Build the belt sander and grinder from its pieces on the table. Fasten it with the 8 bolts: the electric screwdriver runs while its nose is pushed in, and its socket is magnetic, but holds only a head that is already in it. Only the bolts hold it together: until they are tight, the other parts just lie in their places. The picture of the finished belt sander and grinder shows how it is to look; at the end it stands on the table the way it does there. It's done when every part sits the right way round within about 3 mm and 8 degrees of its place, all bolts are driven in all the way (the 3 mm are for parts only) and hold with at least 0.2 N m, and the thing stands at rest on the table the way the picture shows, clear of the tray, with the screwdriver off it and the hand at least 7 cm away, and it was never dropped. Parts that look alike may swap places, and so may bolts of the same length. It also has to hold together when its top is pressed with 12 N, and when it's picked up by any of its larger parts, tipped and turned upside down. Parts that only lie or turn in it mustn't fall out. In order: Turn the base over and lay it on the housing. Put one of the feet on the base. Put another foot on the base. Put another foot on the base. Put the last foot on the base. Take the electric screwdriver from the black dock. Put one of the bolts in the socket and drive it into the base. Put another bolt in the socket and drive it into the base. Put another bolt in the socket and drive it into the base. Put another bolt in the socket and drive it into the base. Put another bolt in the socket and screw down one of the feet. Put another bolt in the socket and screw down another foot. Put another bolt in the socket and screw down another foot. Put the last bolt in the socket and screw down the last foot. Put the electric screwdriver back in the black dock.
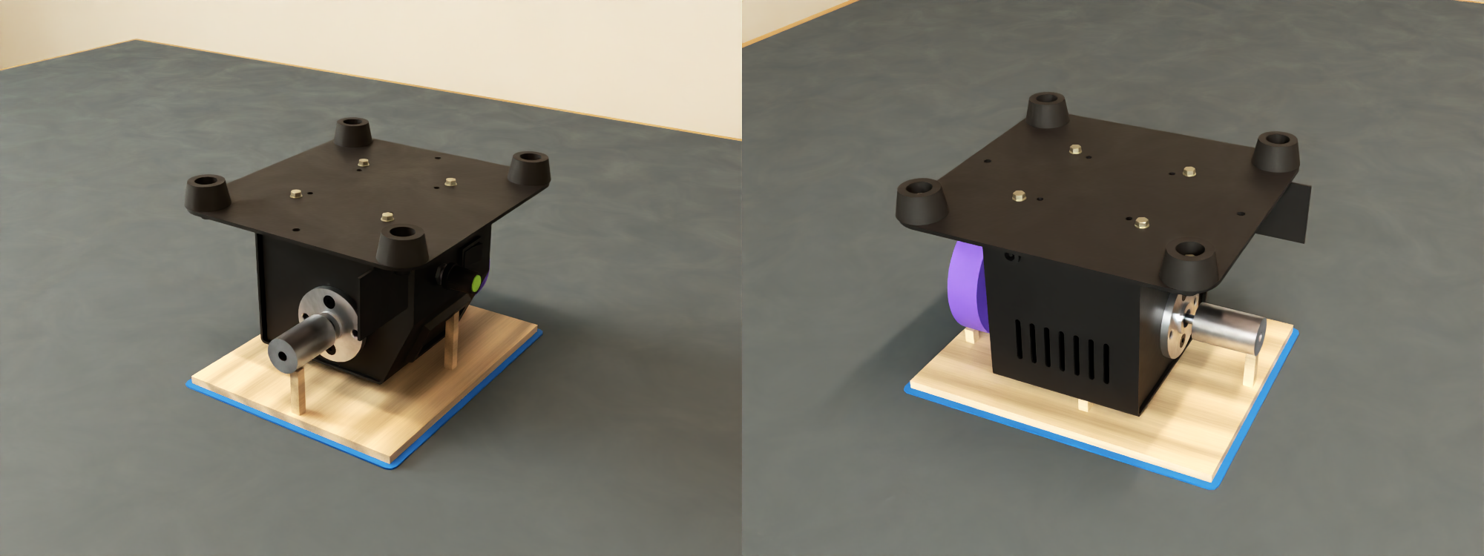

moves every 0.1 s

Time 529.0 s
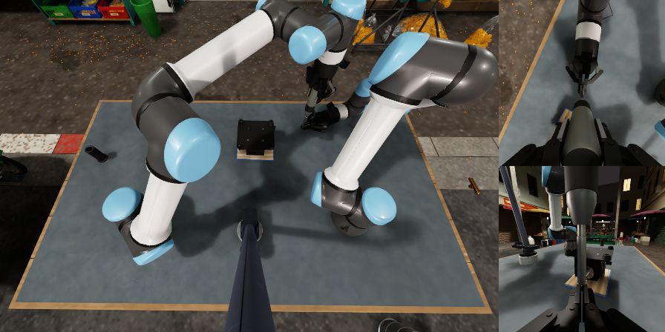C565 R562681389407508463463500593002 L559634387502600501546500411035

hold
hold
hold
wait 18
R500500500500500500514 L500499500
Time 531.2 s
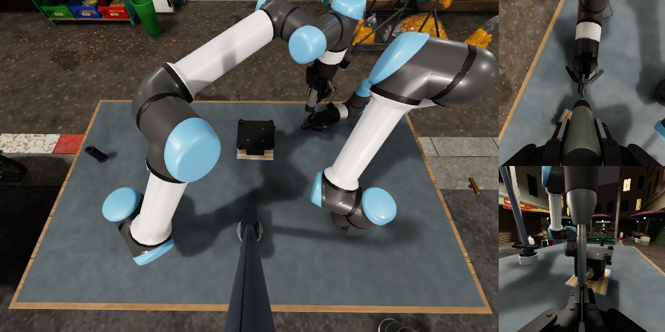C565 R562681389407508463463500593002 L559634388502600501546500411035

R500501500500500500503
hold
R504500502 L499499500
R512498505
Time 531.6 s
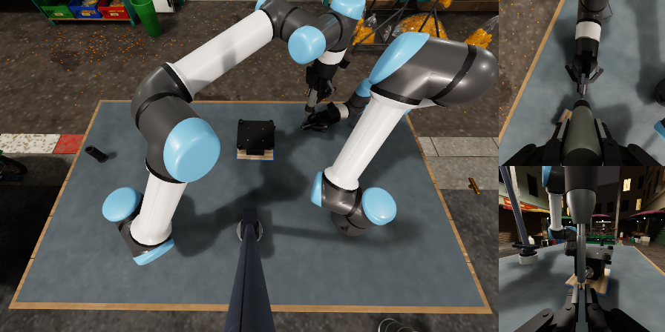C565 R563681389407508463463500593008 L559634388502600501546500411035

R522499508501500497500 L498498499
R531501511502500493500 L495495496
R537504514503501489500 L491493494
R539507514503501485500 L489492493
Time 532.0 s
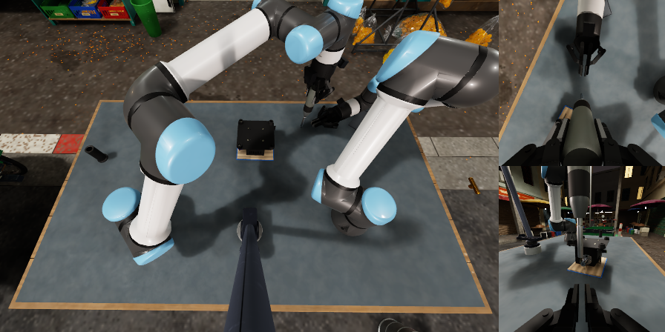C565 R575682394408518465464501593008 L557633386503600501546500411035

R540509513504501482500 L487493491
R541509513504501481500 L484493489
R541508512504501482500 L481494487
R541506510505501482500 L480494485
